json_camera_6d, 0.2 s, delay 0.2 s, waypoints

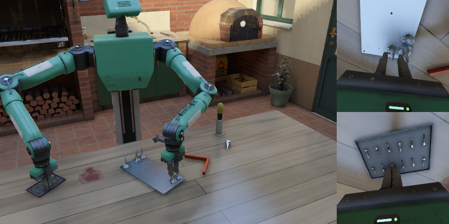R -553 341 1350, 2 91 42, 54 -36 76, 2. L 22 272 1347, 1 90 43, 69 -32 65, 24. Base. Camera 1637, -2 -91 -42
{"right": {"position": [-0.553, 0.341, 1.350], "rotation": [-0.840, -0.210, 0.500, 0.542, -0.361, 0.759], "gripper": 0.002}, "left": {"position": [0.022, 0.272, 1.347], "rotation": [-0.724, -0.290, 0.626, 0.690, -0.318, 0.650], "gripper": 0.024}, "base": [0.000, 0.000, 0.000]}

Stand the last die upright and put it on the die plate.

{"right": {"position": [-0.553, 0.343, 1.351], "rotation": [-0.838, -0.210, 0.504, 0.545, -0.358, 0.758], "gripper": 0.000}, "left": {"position": [0.041, 0.236, 1.353], "rotation": [-0.795, -0.250, 0.552, 0.605, -0.388, 0.695], "gripper": 0.024}, "base": [0.000, 0.001, -0.001]}
